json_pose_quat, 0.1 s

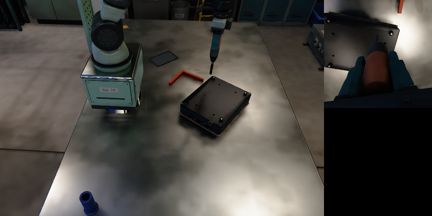R 422 66 280, -1 0 -100, 26 96 -1, 37. Camera 266 -872 831, -5 70 -71, 100 7 -1
{"arm": {"position": [0.422, 0.066, 0.280], "rotation": [0.006, -0.133, -0.991, 0.003], "gripper": 0.037}}

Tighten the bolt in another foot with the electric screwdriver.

{"arm": {"position": [0.437, 0.093, 0.280], "rotation": [0.004, -0.133, -0.991, 0.001], "gripper": 0.000}}
